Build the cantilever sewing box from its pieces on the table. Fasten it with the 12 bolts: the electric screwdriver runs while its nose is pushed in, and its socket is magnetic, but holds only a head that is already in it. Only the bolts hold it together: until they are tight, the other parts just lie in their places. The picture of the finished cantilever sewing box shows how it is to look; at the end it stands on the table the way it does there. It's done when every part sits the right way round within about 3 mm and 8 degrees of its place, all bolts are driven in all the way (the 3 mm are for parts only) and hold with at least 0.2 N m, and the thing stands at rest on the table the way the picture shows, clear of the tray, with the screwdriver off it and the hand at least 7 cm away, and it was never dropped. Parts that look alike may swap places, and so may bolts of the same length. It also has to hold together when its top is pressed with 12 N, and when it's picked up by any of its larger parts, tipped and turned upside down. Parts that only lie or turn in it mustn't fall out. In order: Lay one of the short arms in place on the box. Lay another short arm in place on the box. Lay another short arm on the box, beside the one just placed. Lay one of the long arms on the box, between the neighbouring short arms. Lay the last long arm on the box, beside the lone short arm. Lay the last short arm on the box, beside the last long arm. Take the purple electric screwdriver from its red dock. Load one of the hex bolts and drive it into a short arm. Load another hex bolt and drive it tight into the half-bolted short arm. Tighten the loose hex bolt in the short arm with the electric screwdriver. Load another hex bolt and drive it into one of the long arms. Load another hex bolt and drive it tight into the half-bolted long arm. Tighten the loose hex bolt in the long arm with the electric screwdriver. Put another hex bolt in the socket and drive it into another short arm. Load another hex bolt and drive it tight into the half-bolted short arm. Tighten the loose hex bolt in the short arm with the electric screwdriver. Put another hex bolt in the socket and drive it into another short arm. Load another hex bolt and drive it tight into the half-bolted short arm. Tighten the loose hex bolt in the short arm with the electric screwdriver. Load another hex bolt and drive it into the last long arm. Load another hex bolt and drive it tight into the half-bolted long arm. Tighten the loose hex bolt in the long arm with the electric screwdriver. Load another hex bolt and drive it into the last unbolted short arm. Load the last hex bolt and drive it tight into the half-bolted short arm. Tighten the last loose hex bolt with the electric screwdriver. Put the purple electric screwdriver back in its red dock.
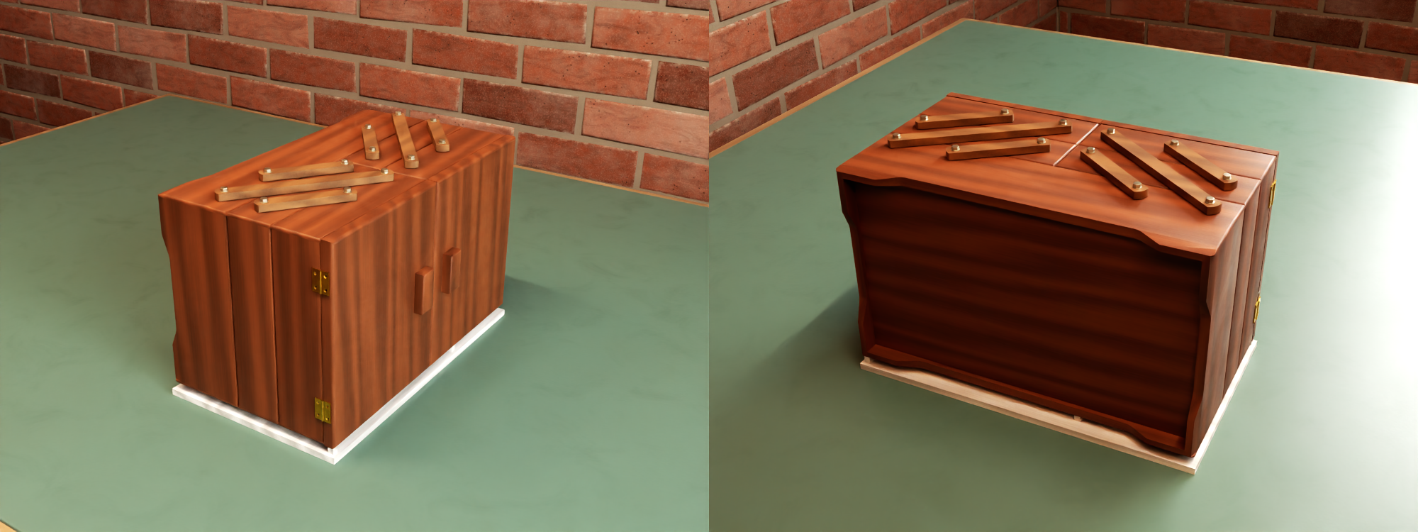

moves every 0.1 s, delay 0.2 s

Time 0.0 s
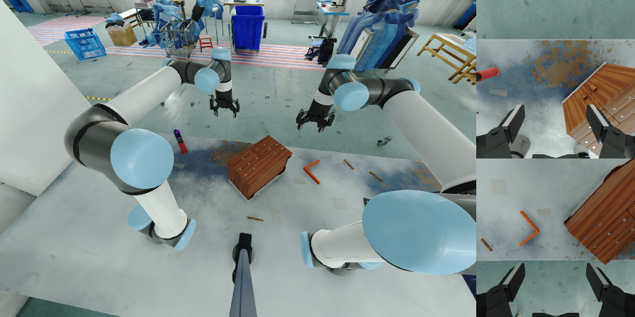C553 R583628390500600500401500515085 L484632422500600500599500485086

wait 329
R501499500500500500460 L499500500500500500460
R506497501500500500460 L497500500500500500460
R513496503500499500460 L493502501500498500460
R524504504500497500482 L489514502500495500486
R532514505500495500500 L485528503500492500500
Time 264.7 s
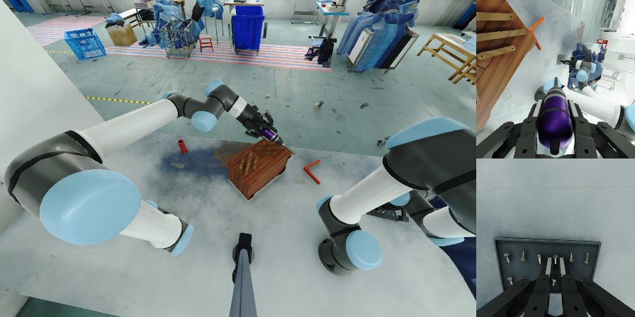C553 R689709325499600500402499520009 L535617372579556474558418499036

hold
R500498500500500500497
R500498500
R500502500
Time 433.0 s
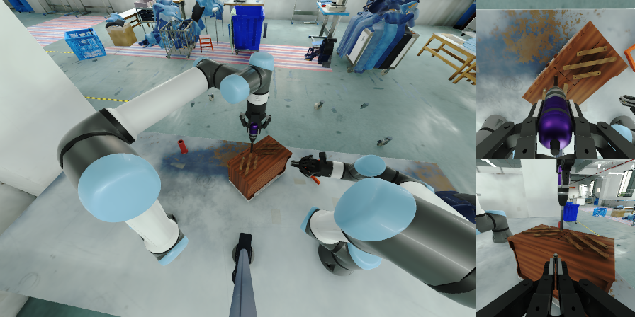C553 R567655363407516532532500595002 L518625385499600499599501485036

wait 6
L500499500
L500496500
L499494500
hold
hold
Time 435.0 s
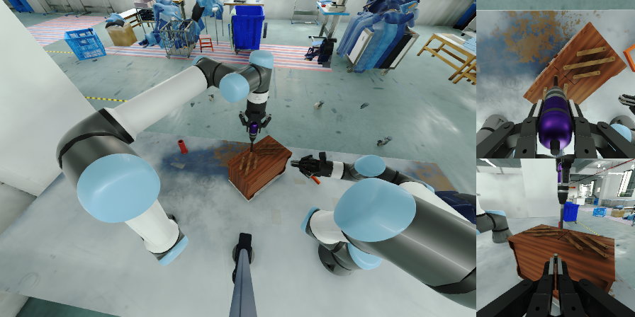C553 R567655363407516532532500595002 L518623385499600499599501485036

L523481492
L532485488
L536490484
L538494483
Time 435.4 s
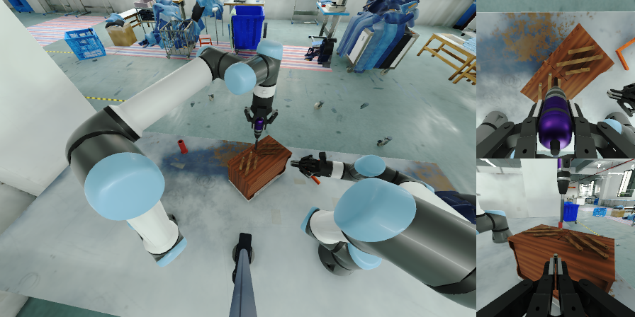C553 R567655363407516532532500595002 L524615383499600499599501485036

L540496483
L539497484
L537498485
L534499486
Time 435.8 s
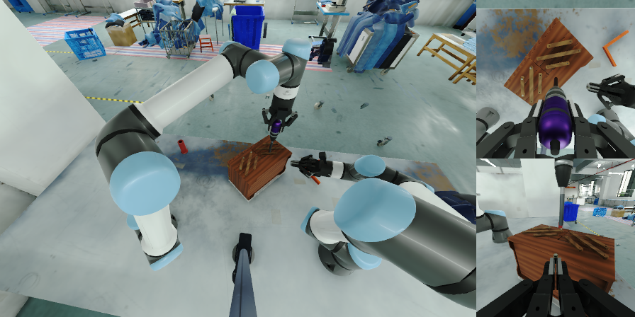C553 R567655363407516532532500595002 L541613375499600499599501485036

L532501487
L528501488
L523500490
L518499492
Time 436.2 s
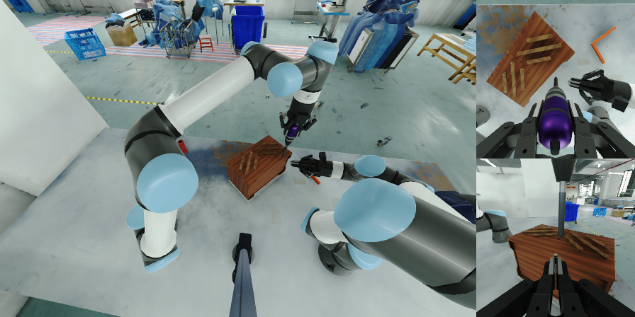C553 R567655363407516532532500595002 L556613369498600499599501485036

L513500494
L507500497
L503499499
hold
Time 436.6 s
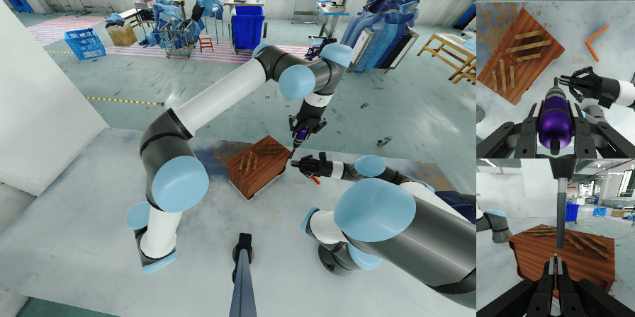C553 R567655363407516532532500595002 L563613366499600499599501485036

hold
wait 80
L501499498500496500500
L502499496500491500500
L502500495500489500500
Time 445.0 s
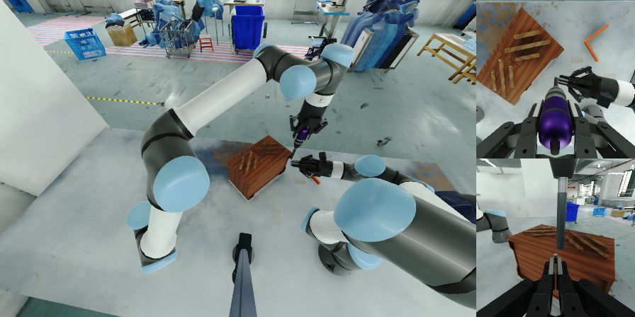C553 R567655363407516532532500595002 L563613366499600499599501485036

L502501496500489500500
L501501497500489500500
L500501499500490500500
L500501500500494500500
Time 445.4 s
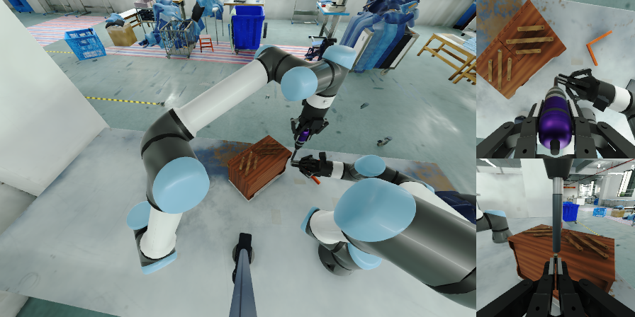C553 R567655363407516532532500595002 L564614364499600499600501500036

L500500500
hold
hold
hold
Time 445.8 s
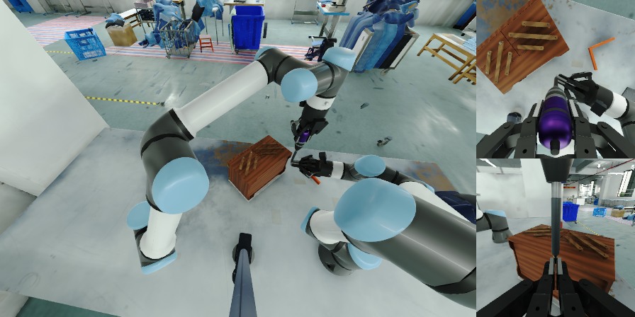C553 R567655363407516532532500595002 L564614364499600499600501510036

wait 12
L500500500
L500501500
L500501501
L500501501
hold
L500500500
